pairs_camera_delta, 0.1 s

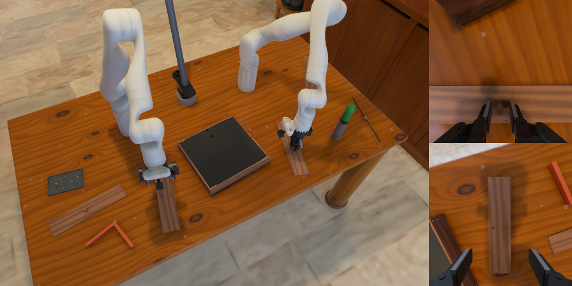R -206 141 1195, 0 58 82, -98 17 -13, 85. L 365 7 1435, -2 57 82, -14 -81 56, 28. Camera 1966, 1 -58 -82

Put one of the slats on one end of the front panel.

L: position x=+1 y=+0 z=+0 rotation rx=+0.0 ry=+0.0 rz=-0.1 grip=-4
